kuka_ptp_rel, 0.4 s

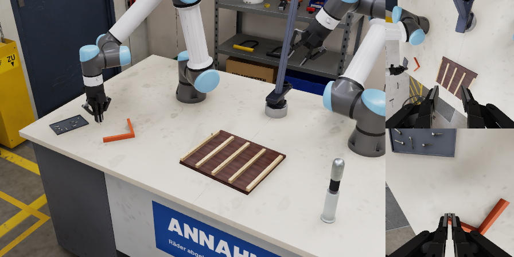R joints -33 11 119 131 86 -107, 549 -560 93, 6 5 -100, -96 28 -4, 6. L joints 12 -49 120 86 64 -150, 209 143 386, 13 -48 -87, -23 84 -50, 42. Camera 1658 630 1026, -71 -46 -54, -54 84 -2

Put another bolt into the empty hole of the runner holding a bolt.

R: PTP_REL {A1 15.72, A2 -0.92, A3 2.31, A4 2.62, A5 11.66, A6 13.11}
R: GRIP(0.3)
